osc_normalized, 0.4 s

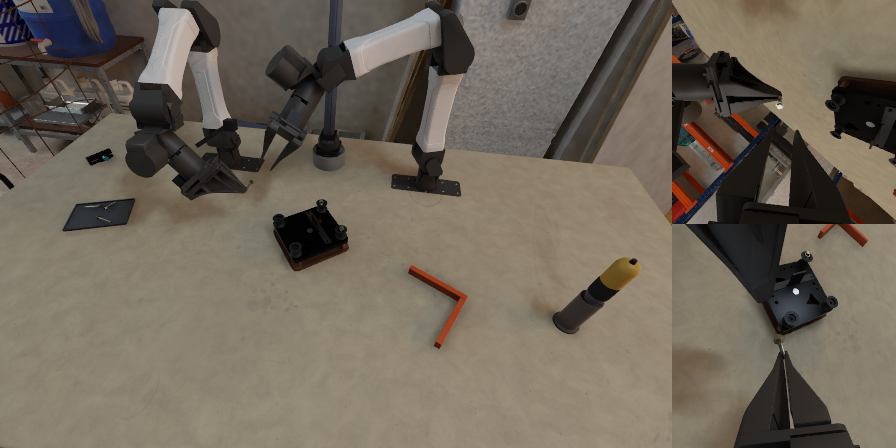R 309 -144 126, 8 65 -75, 87 32 37, 3. L 267 -90 173, 71 -38 -59, 0 85 -53, 25. Camera 841 160 618, -68 -11 -73, -17 99 1

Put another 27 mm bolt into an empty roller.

[-0.001, 0.003, 0.001, 0.000, 0.000, 0.000, 1.00, 0.035, -0.088, -0.052, -0.095, 0.007, 0.066, 0.33]
